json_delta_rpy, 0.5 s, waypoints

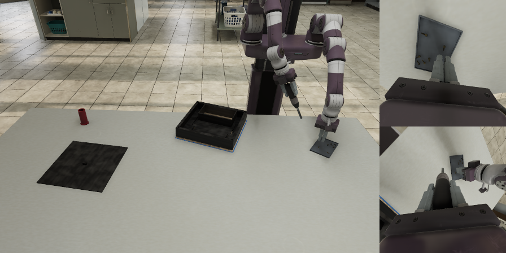R 437 -17 243, 9 48 -87, 51 73 46, 35. L 547 146 53, -9 5 -99, -49 -87 0, 6. Base. Camera 1685 -453 877, -82 -5 -56, -6 100 0

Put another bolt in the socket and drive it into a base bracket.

{"right": {"position": {"x": 0.0, "y": -0.3, "z": 1.0}, "rotation": {"roll": 0.2, "pitch": 0.0, "yaw": 0.0}, "grip": 0.26}, "left": {"position": {"x": 0.0, "y": -0.4, "z": -9.2}, "rotation": {"roll": 0.0, "pitch": 0.0, "yaw": -0.5}, "grip": 0.09}, "base": {"forward": 0.0, "left": -0.1, "turn_left": 0.0}}
